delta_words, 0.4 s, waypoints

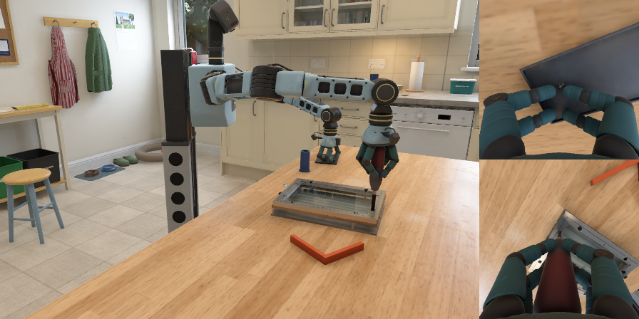R 376 322 966, 2 100 -1, -99 2 -12, 7, tips 19 -12 129, 19 12 129, -19 12 129, -19 -12 129. L 398 489 1591, 0 100 0, 65 0 76, 8, tips 19 12 109, 19 -12 109, -19 -12 109, -19 12 109. Base. Camera 485, 0 28 96, 100 1 0

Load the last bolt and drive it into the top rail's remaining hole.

R left 7 up 42 away 31 ccw 4 tipright 1 close 7t499511495i503482491m503483491r503520490 L left 1 down 5 tipaway 0 open 1t500499500i500500500m500499500r500500500 B500500500
